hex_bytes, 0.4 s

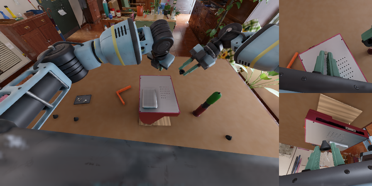R 232 319 392, -64 76 -10, 43 26 -86, 28. L 108 312 410, 20 88 43, 76 14 -64, 8. Base. Camera 604, 0 79 61, 100 0 0

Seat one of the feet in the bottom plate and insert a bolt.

90364A9B17F4751C20C509D99DA83072E9136A1F00800800800
